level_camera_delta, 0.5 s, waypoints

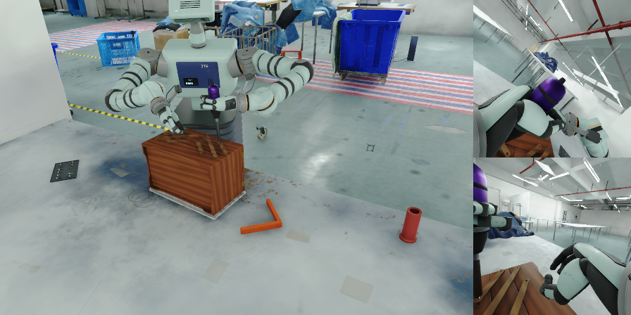R -187 492 1044, 64 72 -25, -9 -26 -96, 4, tips 15 27 91, 15 51 91, 5 37 62. L -129 400 1105, -89 -3 45, 45 0 89, 0, tips 14 -26 103, 16 -32 99, 5 -37 70. Base. Camera 750, -2 49 87, 100 4 0

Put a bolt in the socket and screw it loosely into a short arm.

R500500500500500500499t500500500i500500500m500500500 L499494501501500501500t504480493i503514490m500501492 B500500500
